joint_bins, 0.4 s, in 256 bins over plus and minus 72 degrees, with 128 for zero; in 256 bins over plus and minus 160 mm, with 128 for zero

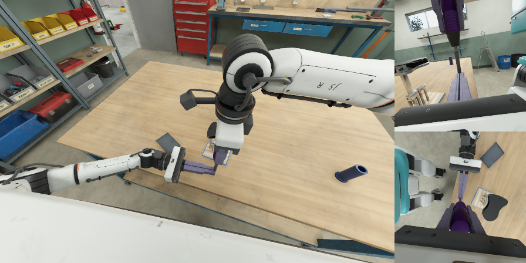R joints 92 18 -83 113 -85 96 6, 340 -20 237, 0 0 -100, 100 -1 0, 37. L joints 26 46 -69 95 -25 43 -121, 340 -10 98, 0 -100 -6, -100 0 0, 1. Torso joints 382. Base. Head 10 52. Camera 144 13 584, 61 11 -79, 17 -98 0

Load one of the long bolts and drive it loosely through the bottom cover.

128 128 128 128 129 128 128 53 128 128 128 128 128 128 128 0 128 128 128 128 128 128
